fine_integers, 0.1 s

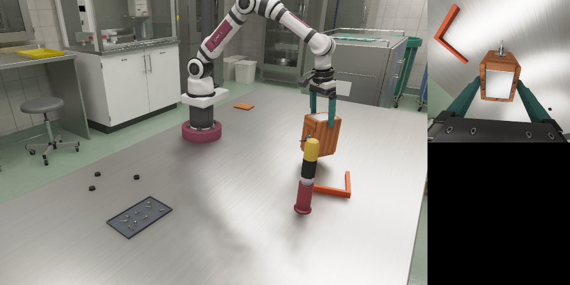R 471 69 160, 9 14 -99, -85 53 0, 78. Camera 745 -935 530, -53 73 -43, 81 59 0
47112,6936,16008,-14470,26185,1203,7845

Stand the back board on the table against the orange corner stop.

48412,4681,16432,-12897,26897,1082,5500
